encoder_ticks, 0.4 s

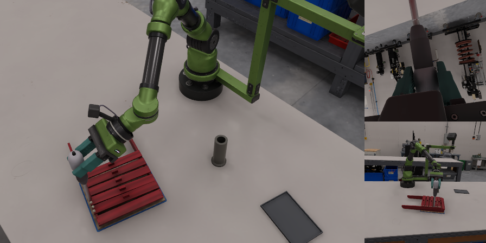R joints -14 34 19 92 -109 51 -82, 591 170 202, 85 -21 -48, 25 97 1, 38. Camera 744 731 910, -45 -51 -73, -75 67 0
1884,2434,2264,3100,810,2628,1113,38

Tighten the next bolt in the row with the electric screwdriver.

1884,2438,2263,3102,809,2626,1116,1
